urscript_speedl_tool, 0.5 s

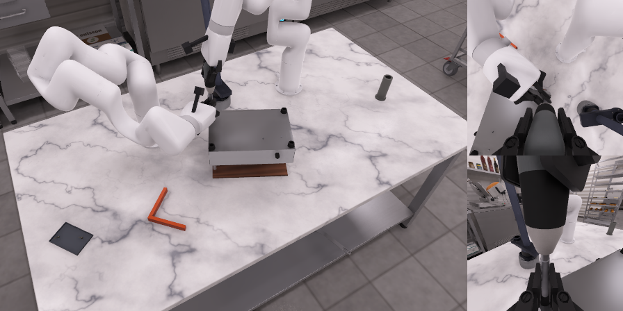R -84 832 976, 38 18 91, 92 0 -39, 10. L -79 707 988, -27 96 -10, -36 0 93, 36. Camera 1049, 0 75 66, 100 0 0

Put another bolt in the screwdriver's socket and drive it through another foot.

speedl(in_tool([0.000, -0.002, 0.001, -0.10, 0.00, 0.02]), a=5) # right
rq_move(255) # right
speedl(in_tool([-0.001, -0.001, 0.000, 0.00, 0.00, 0.00]), a=5) # left
rq_move(180) # left
